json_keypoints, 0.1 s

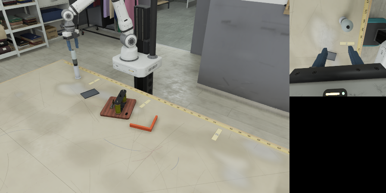R 462 -178 277, 2 4 -100, -100 -8 -2, 55. Base. Camera 1359 1109 844, -67 -49 -55, -59 81 0
{"arm": {"points": [459.7, -182.5, 396.5, 499.7, -175.3, 277.5, 424.7, -181.3, 275.7]}, "base": [0.0, 0.0, 0.000]}

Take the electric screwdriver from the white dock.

{"arm": {"points": [437.9, -211.3, 403.5, 477.0, -207.5, 284.0, 402.0, -213.2, 282.9]}}
